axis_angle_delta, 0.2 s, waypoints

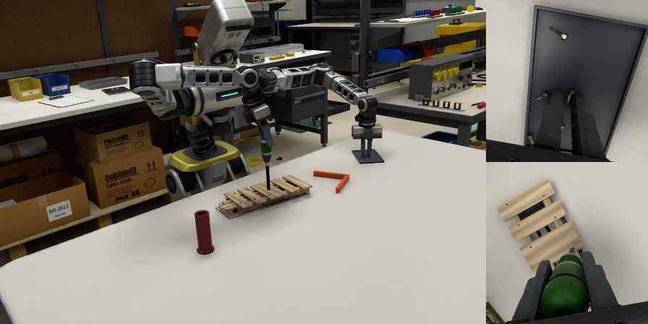R 396 -79 982, 12 24 -96, 91 -42 1, 31. L 352 483 775, 0 0 -100, 69 72 0, 11. Base. Camera 1396 -961 1398, -74 58 -34, 63 77 -7

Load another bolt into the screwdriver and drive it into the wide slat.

right position: 0.0 0.0 0.1; gripper: 2.1
left position: -0.1 0.1 -0.2; rotation: -0.62 0.78 -0.05 0.1; gripper: 0.0
base: 0.0 0.0 0.0
